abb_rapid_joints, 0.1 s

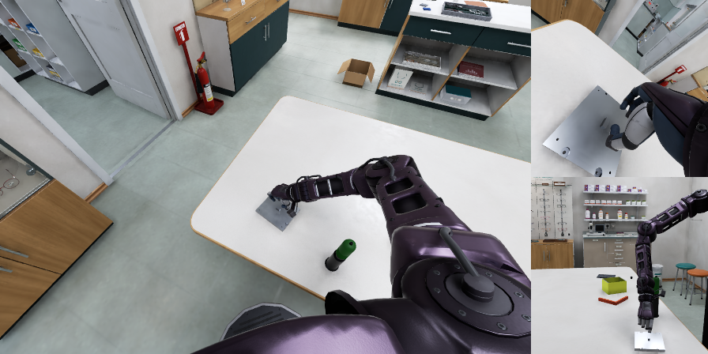R joints 56 40 -114 68 25 -5 57, 491 -198 816, -1 0 -100, 84 54 0, 18, tips 14 18 90, 14 60 91, 5 37 62, -8 34 56, -18 33 50. Torso joints 838. Base. Head -18 54. Camera 121 -25 1549, 56 -18 -81, -31 -95 0
MoveAbsJ [56.4,40.3,-113.5,68.2,25.0,-5.1,57.3], vmax, fine, tool0;
g_MoveTo 17.9;
Set_thumb [13.6,17.9,90.4];
Set_index [14.2,60.4,91.4];
Set_middle [5.2,36.5,62.2];
Set_ring [-8.2,33.7,55.6];
Set_little [-17.8,32.8,49.9];
Set_torso [837.7];
Set_base [0.0,0.0,0.0];
Set_head [-18.1,53.9];

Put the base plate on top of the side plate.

MoveAbsJ [55.1,39.8,-112.4,66.6,24.4,-4.6,57.1], vmax, fine, tool0;
g_MoveTo 17.8;
Set_thumb [14.4,17.6,90.6];
Set_index [14.2,60.6,91.4];
Set_middle [5.2,36.5,62.7];
Set_ring [-8.2,33.8,55.8];
Set_little [-18.0,32.8,50.7];
Set_base [-0.1,-0.1,0.0];
